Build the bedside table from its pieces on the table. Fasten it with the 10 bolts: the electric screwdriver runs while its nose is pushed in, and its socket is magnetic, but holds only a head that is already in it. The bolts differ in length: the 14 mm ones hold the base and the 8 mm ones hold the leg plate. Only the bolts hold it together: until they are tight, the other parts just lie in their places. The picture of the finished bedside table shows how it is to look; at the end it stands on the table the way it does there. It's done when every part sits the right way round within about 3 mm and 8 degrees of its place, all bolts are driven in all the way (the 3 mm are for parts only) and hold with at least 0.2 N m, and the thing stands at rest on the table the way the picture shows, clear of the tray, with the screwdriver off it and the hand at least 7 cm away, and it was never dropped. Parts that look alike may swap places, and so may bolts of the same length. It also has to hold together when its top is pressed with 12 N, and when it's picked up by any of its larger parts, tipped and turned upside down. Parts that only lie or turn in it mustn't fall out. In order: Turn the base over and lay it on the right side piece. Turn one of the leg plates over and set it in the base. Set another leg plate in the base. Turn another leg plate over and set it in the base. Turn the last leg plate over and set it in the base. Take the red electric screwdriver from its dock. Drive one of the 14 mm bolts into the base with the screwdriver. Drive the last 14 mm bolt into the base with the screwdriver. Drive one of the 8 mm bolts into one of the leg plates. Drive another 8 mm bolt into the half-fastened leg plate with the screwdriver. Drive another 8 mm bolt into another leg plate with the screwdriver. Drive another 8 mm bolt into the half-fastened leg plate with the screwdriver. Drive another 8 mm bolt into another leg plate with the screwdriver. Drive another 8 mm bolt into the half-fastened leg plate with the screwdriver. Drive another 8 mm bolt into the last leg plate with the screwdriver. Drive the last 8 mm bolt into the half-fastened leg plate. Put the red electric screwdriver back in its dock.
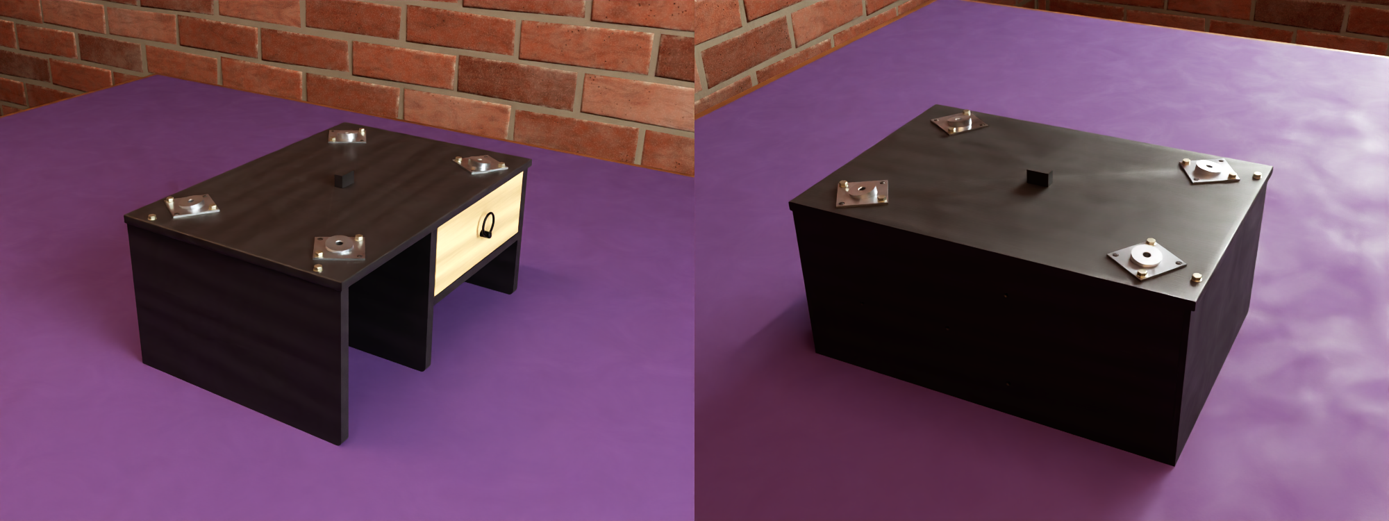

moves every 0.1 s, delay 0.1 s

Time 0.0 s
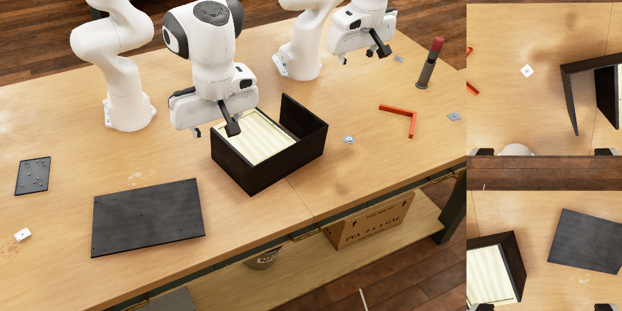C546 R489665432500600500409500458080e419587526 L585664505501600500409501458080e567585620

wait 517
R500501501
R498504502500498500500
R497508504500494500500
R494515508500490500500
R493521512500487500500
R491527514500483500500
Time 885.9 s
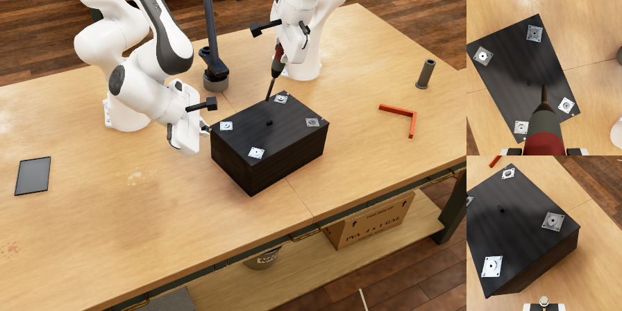C546 R482693462568572518503522402002e404585535 L531657498479597507476488596035e565585613

L481485453506486508500
L480485454507486508500
L480485454507486508500
L480485454507486508500
L481485454508486507500
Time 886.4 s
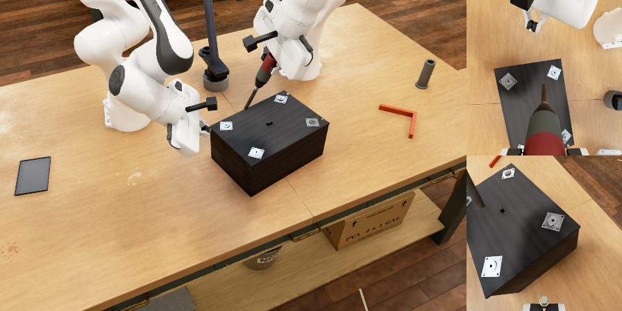C546 R482693462567572518503522402002e404585535 L520649472462592512453470583035e567593582

L481487455509487507500
L480488455509487507500
L481495465507490506500
L482506480504494504500
L486510493
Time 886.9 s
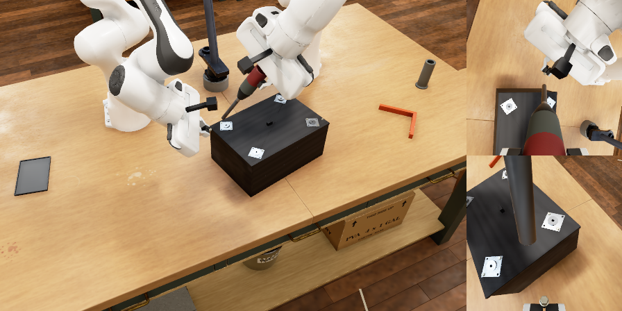C546 R483694462567571518503522402002e404585535 L510646453451586516441454567035e566609560

R500500500 L491508499500499501500
L496503501
hold
hold
hold
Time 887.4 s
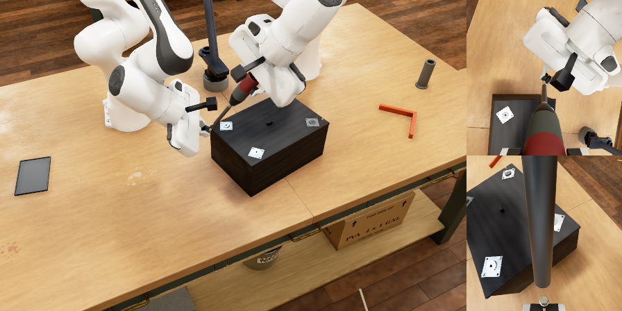C546 R482694462568571518503522402002e404585535 L507649453450585515441454566035e565609560

hold
hold
hold
L500500500
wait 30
L498502501
L495508502e493498503
L492512502e488498504
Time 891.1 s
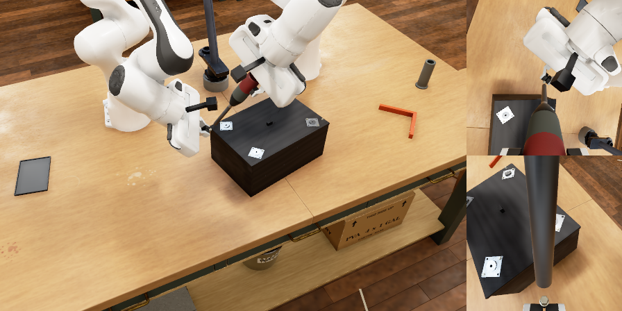C546 R482694462568571518503522402002e404585535 L507649453450585515441454566035e565609560

L493511502
L497506501e493498503
hold
hold
hold
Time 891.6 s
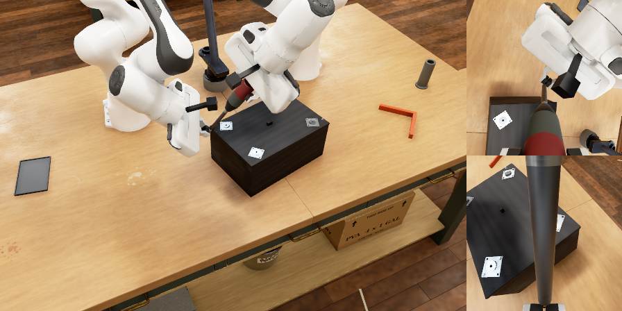C546 R483694462568571518503522402002e404585535 L505654454450585515441454566035e561608562

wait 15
L499501500
L498502501499501500500
L498502501496507502500
R500499500 L498500501492514503500
L499501501488522505500
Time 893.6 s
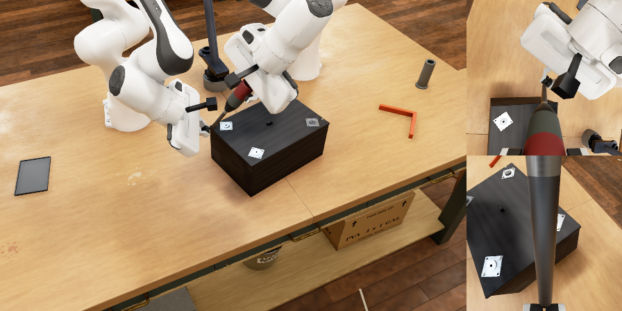C546 R482694462567571518503522402002e404585535 L504654454450585515447456572035e561608562

L499501501484528506500
L500501501483532507500
L500500501482532507500
L500500500482532507500
L500500500482532507500
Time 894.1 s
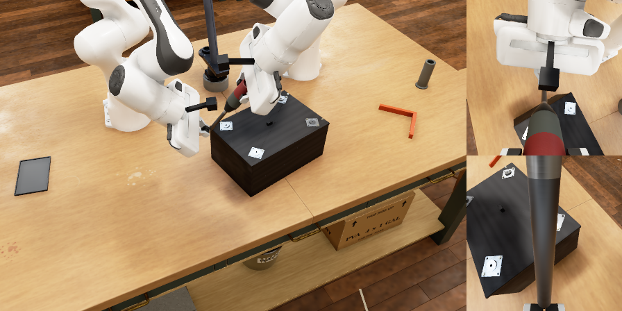C546 R482694462568571518503522402002e404585535 L504655454449585517498479598035e563609560

L499500500482532507500
L500499501482532507500
L500499501483530507500
L501499500484528506500
L501500500486525506500
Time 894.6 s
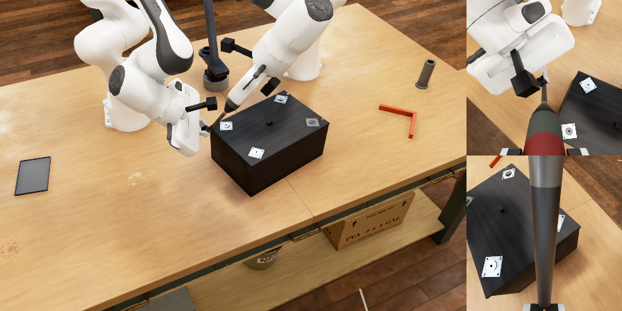C546 R482693462568571518503522402002e404585535 L504655454450584519553513584035e565610559

L500500501488521505500
L500500501492514504500
L500499500495509502500
L500499500498505501500
hold
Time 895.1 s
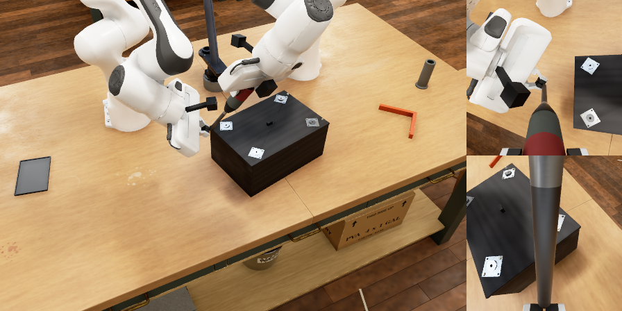C546 R482693462568571518503522402002e404585535 L504655454451585520574529561035e565611559

hold
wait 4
L500499500500501500500
hold
hold
hold
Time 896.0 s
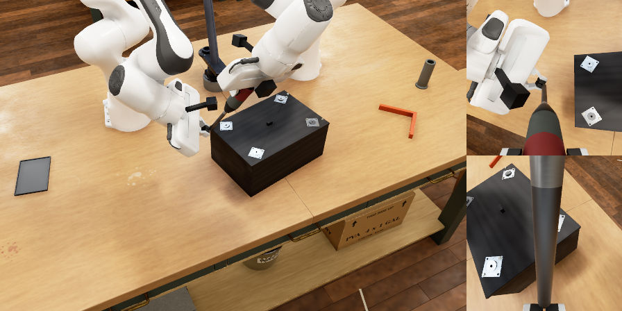C546 R482693462568571518503522402002e404585535 L504655454451585520574529560035e565611558

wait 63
R500500500500500500515
R500500500500500500511
hold
hold
hold
hold
hold
hold
R499500500
R496498499
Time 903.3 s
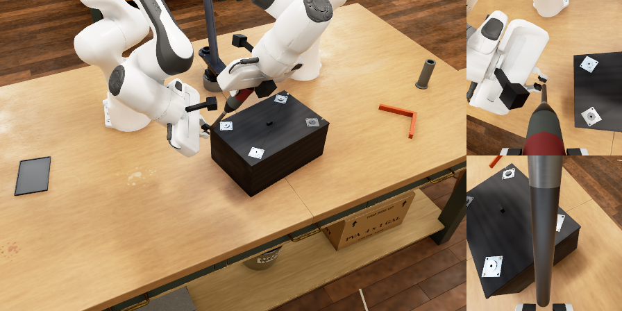C546 R482693462568571518503522402013e404585535 L504655454451585520575529560035e565611558

R491495498500500501500
R485491497
R479492495499500505500 L501498501
R474494491497500511500 L503496502500499500500
R472497488496500515500 L507495510500496498500
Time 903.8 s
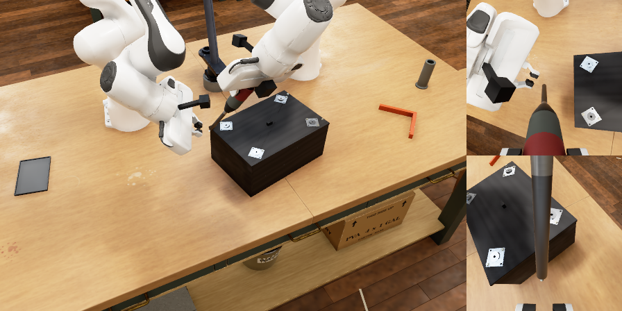C546 R476691461566573518503521402013e400585538 L504655455451585520575529560035e565611558

R473499487496501517500 L511497522501493494500
R475501487496501518500 L514499534502490491500
R475500487495501518500 L517503542503487489500
R474500488495500518500 L520505545503485488500
R473499488495501518500 L521505546503485488500
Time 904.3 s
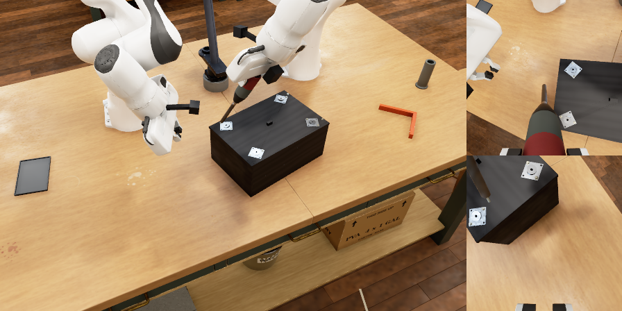C546 R461690454539591510496513401013e399585543 L511655470459590515566518573035e566595579

R473501488495501519500 L521506545503485488500
R474501487495501519500 L521506545502485488500
R476502489496500517500 L521505546501485488500
R479500491497500514500 L521503546501485489500
R485500493497500511500 L520503546500485489500
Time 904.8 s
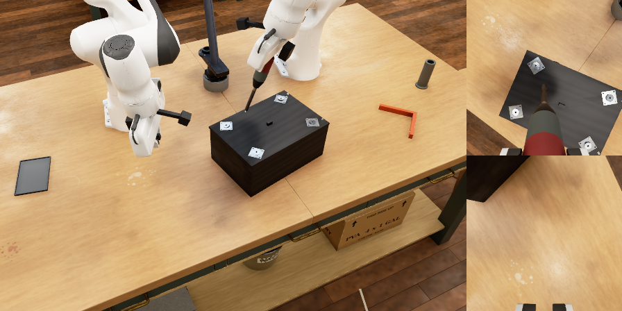C546 R449690448512599503492504400013e402585544 L521658491474596509547505588035e565587601

R491500495498500508500 L520503545500484489500
R495500498499500505500 L519503546499484489500
R498500499 L519504546499484490500
L515508541499487491500
L511513529499490493500
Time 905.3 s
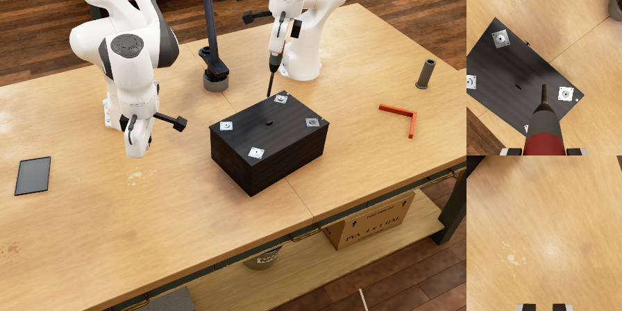C546 R444690446500600501492501400013e403585544 L531661515490600501519501598035e562586629

L506515517500495496500
L502511507
L499505501
L499501499500500500500
hold
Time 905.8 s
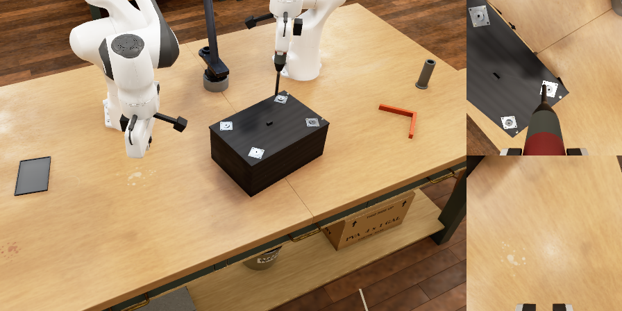C546 R444690446500600501492500400013e403585544 L534667524496600500509500600035e561588638

L500499500
hold
hold
hold
hold
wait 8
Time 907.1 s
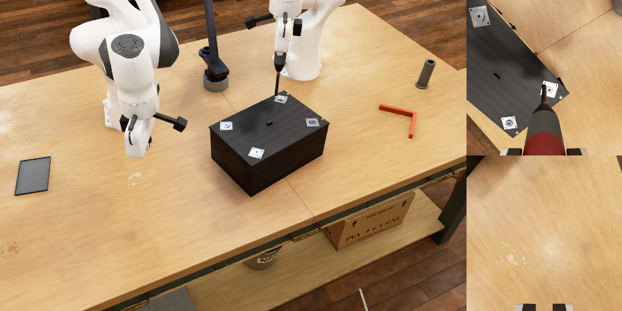C546 R444690446500600500492500400013e403585544 L534667523496600500509501600035e561588638

hold
hold
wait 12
L500501500
L500506501
L500512502
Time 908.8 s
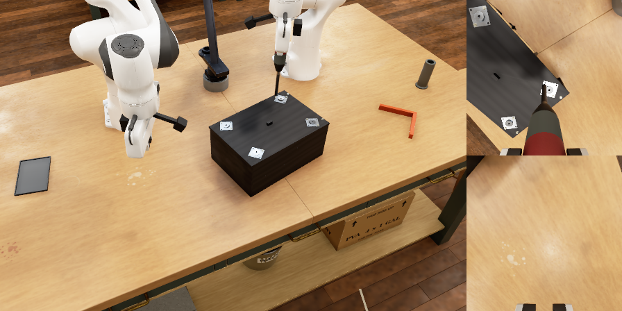C546 R444690446500600500492500400013e403585544 L534668523496600500509501600035e561587638

L500511501
hold
hold
L501501501
hold
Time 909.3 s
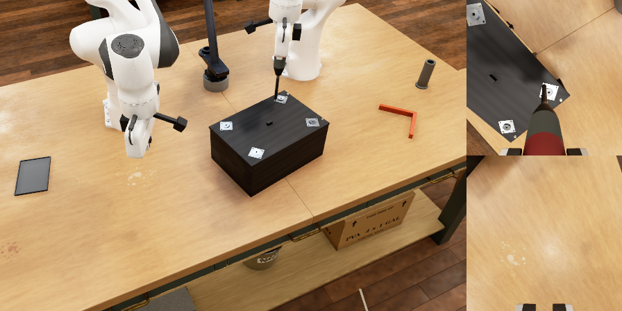C546 R444690446500600500492500400013e403585544 L534671524496600500509500600035e561587637

L500500500
hold
hold
hold
hold
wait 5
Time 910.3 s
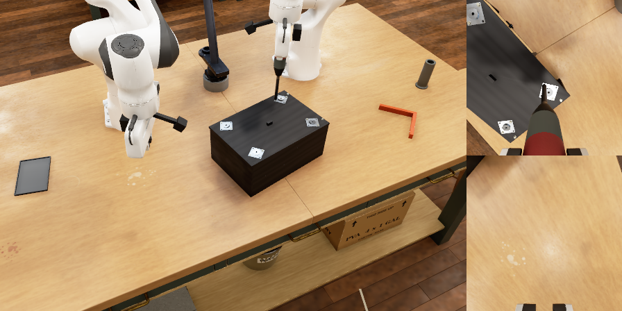C546 R444690446500600500492500400013e403585544 L534671524496600500509501600035e561587637

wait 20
L500501500
L500503500
L500504500
L500504500
L501505500
hold
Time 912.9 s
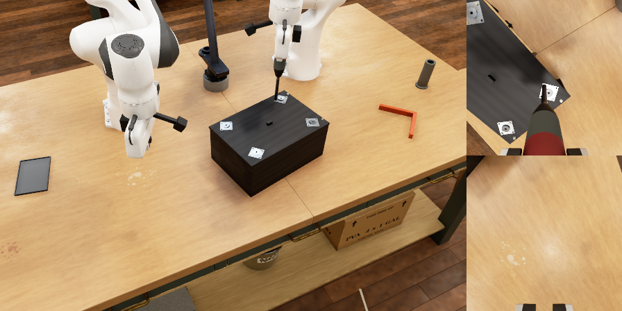C546 R444690446500600500492500400013e403585544 L534672524497600500509500600035e561587636

L500504500
hold
L500504500
hold
hold
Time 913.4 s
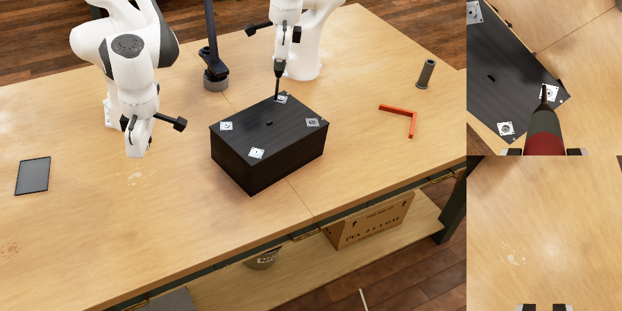C546 R444690446500600500492500400013e403585544 L534673524497600500509500600035e561587636

hold
hold
L500504501
hold
L499504500
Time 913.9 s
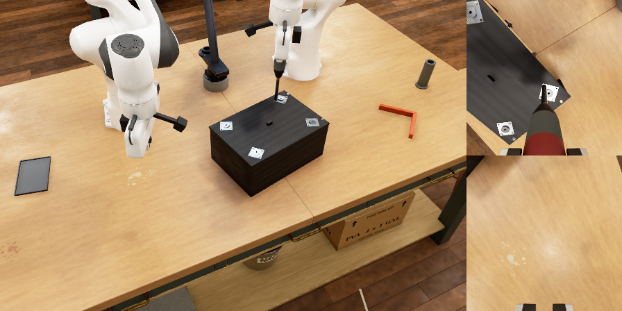C546 R444690446500600500492500400013e403585544 L534673524497600500509500600035e561587636

hold
hold
hold
hold
hold
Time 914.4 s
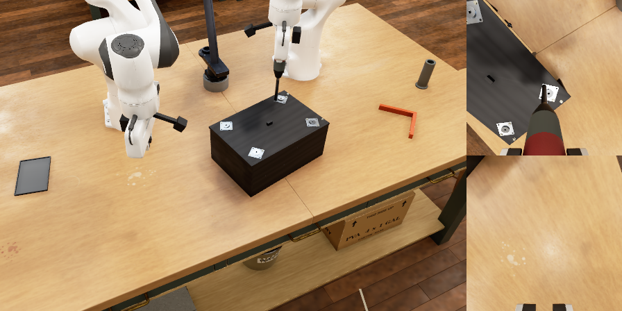C546 R444690446500600500492500400013e403585544 L534673524497600500509500600035e561587636

L501504501
hold
hold
hold
hold
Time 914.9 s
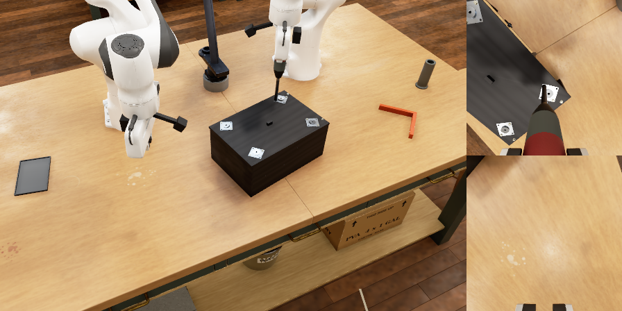C546 R444690446500600500492500400013e403585544 L534673524496600500509500600035e561587636

hold
hold
hold
hold
hold
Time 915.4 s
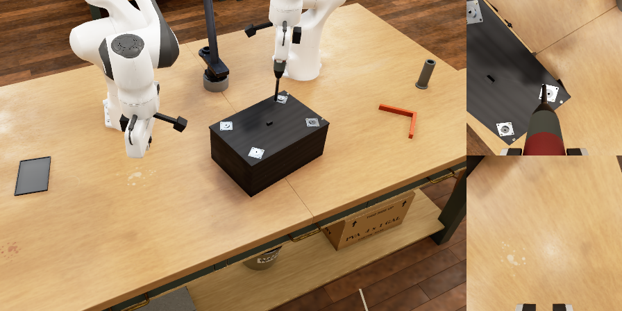C546 R444690446500600500492500400013e403585544 L534673524496600500509500600035e561587636

hold
hold
hold
hold
hold
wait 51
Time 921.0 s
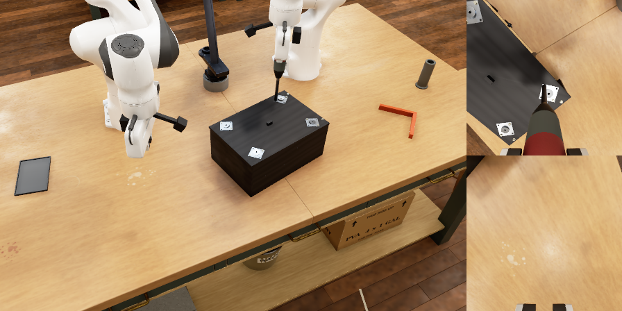C546 R444690446500600500492500400013e403585544 L534673524496600500509500600035e561587636

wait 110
L500503500
L500500500
L500496500
L502488500499499500500
L509482499500496500500
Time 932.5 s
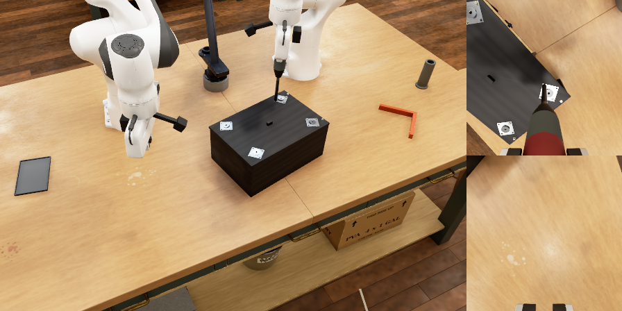C546 R444690446500600500492500400013e403585544 L534673524496600500509500600035e561587636

L526480497500490500500
L541488496501485500500
L548492496500482500500
L550494497501482499500
L552494498501482499500
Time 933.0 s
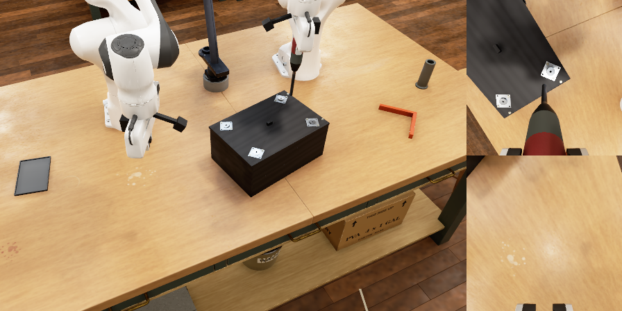C546 R444690446500600500492500400013e403585544 L551666522496600499486500599035e560588640

L553495499500483499500
L553496501500484499500
L552498502500484499500
L552498504501485499500
L552498506500486499500
